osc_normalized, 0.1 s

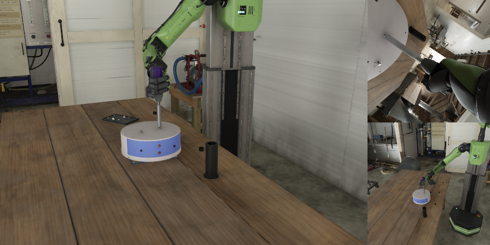R 578 -494 242, 72 -68 -11, 67 73 -10, 0, tips 35 64 103, 20 37 69, 5 36 69, -9 33 64. Base. Camera 1751 -574 508, -94 16 -31, 17 98 -1

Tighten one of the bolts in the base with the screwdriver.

[0.000, 0.000, 0.000, 0.000, 0.000, 0.000, 0.99, 0.000, 0.000, 0.000, 0.000, 0.000, 0.000, 0.000, 0.000, 0.000, 0.000, 0.000, 0.000, 0.000, 0.000, 0.000]
